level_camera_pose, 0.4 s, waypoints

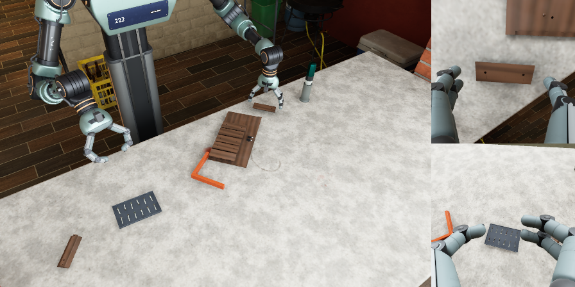R -288 700 653, 48 71 -52, -73 0 -68, 47, tips 0 -33 130, 12 32 131, -12 32 131. L 225 919 1194, 0 100 0, -95 0 30, 126, tips 0 72 145, 12 -71 147, -12 -71 147. Base. Camera 964, 0 70 71, 100 0 0
R428675413548571448427500432047t500500500i500500500m500500500 L556730548500600500405500530126t500500500i500500500m500500500 B500500500

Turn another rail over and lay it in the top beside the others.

Rm500501500 L556737549501600500405501532126
